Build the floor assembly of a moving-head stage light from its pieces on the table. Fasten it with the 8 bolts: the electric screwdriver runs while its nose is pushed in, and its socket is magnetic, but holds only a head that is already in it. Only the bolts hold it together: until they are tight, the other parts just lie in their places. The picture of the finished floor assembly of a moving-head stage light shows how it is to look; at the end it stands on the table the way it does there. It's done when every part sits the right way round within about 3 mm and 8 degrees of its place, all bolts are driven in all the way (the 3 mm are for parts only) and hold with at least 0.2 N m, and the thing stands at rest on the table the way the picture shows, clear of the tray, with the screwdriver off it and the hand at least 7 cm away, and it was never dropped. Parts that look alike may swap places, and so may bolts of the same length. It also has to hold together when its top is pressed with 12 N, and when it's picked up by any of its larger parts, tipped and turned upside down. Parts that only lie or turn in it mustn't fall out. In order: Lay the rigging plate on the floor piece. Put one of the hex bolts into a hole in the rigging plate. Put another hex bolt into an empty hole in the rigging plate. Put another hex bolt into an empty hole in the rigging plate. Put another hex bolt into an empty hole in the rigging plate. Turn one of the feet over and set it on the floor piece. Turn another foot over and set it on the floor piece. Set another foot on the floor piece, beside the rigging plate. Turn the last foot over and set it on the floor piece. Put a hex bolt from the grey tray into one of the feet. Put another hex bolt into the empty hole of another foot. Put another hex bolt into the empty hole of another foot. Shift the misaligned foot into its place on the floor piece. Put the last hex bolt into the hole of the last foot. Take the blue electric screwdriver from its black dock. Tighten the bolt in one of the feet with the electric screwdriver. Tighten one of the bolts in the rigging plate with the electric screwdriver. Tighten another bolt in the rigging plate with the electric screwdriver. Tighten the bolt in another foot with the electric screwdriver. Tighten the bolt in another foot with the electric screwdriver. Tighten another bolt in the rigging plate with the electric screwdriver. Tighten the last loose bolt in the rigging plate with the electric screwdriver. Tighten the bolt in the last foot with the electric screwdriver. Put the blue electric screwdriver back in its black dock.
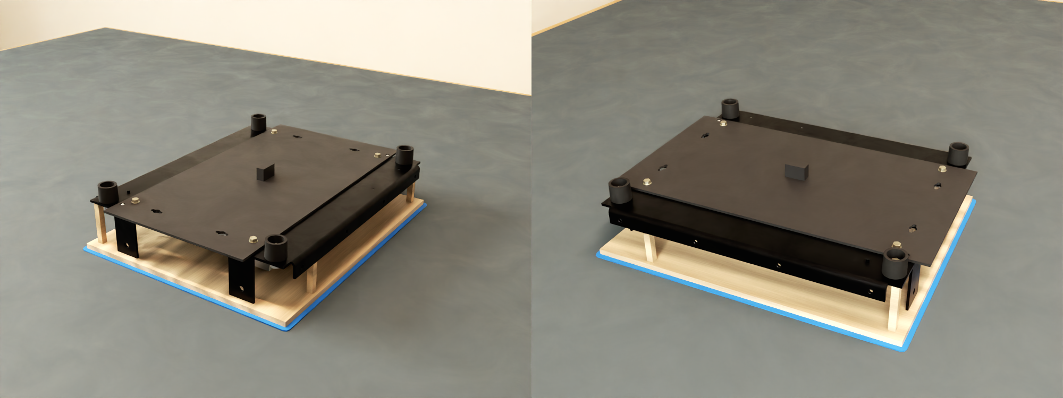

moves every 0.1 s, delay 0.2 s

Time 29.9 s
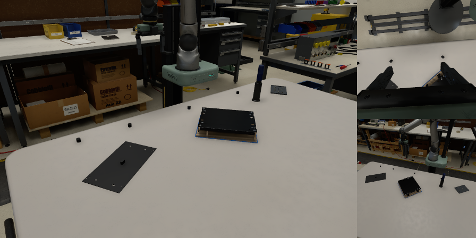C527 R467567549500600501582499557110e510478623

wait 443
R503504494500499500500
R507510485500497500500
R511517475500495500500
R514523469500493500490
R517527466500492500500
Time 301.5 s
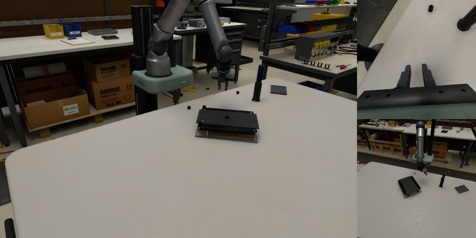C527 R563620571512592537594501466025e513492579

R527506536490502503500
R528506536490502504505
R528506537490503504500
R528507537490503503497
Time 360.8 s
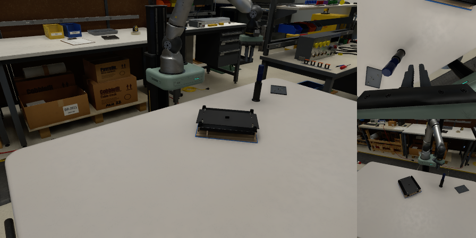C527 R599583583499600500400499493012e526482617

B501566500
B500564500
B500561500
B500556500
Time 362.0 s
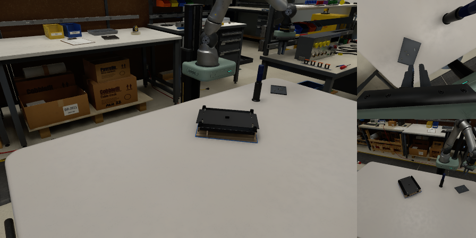C527 R652584621499600500400499493012e579482654

hold
hold
hold
hold
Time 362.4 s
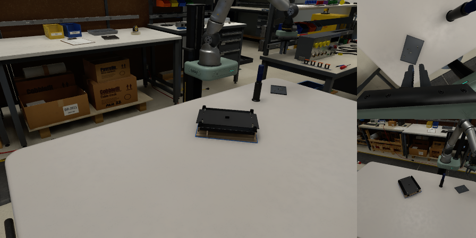C527 R655584623499600500400499493012e583482656

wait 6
R500501500
R500509500
R499519500
R499527500
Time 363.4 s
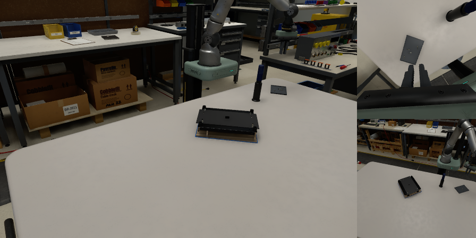C527 R655584623499600500400499493012e583482656

R499532500
R499534499
R499534499
R499534499
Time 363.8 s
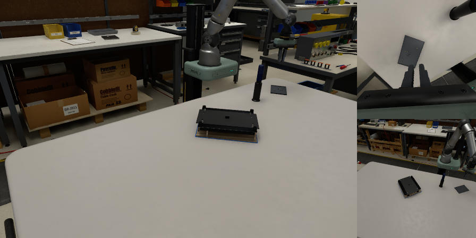C527 R654599623499600500400499493012e590485653

R500534499
R500535499
R499535500
R499535499
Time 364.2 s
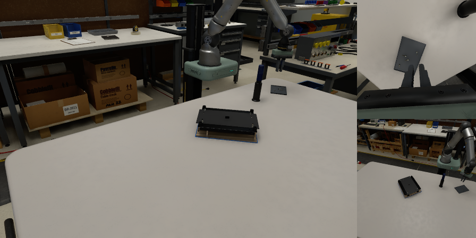C527 R654614622499600500400499493012e598490648

R499533499
R499527499e517513494
R499519499
R499510500
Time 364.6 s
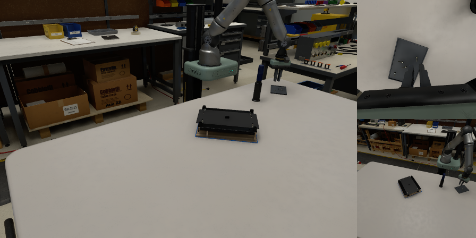C527 R654627622499600500400499493012e604495644

hold
R500500500
hold
hold
hold
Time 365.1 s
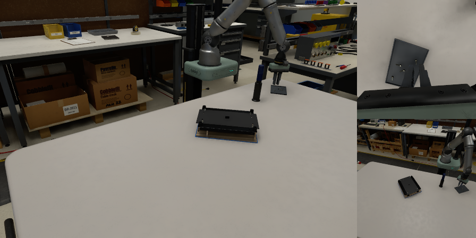C527 R653631622499600500400499493012e608498643

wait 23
R501503499
R501509497
R501514494
R500516493500501500500
R500515495
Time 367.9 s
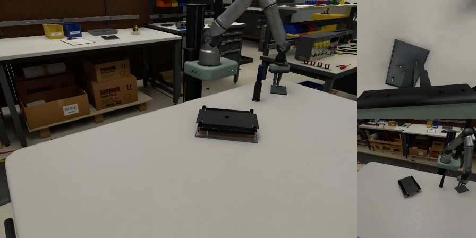C527 R654633621499600500400499493012e609499642

R500513498500501500500
R500511499
R500509500
R500506500
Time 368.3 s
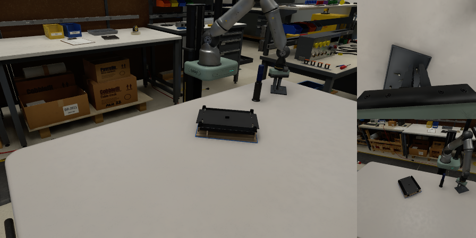C527 R654639619499600500400499494012e612503639

hold
hold
hold
hold
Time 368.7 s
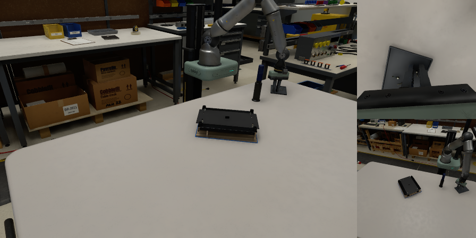C527 R654642619499600500400499494012e614505638

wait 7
R500499501
hold
R500500501
hold
hold
R500500500500500500488
hold
hold
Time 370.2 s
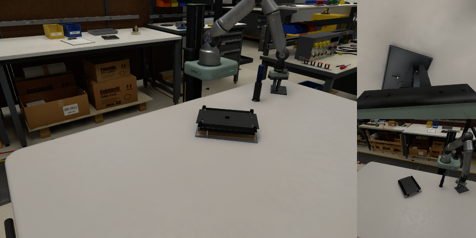C527 R654642620499600500400499494012e614505639

hold
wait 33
R500496501
R500485501
R500472500
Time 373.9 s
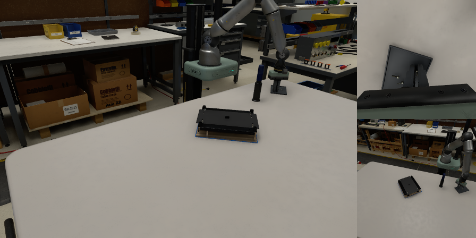C527 R654641620499600500400499494006e613504639

R499461499e478478513
R498455499501502500500
R497452498501504500500
R495451494500507501500
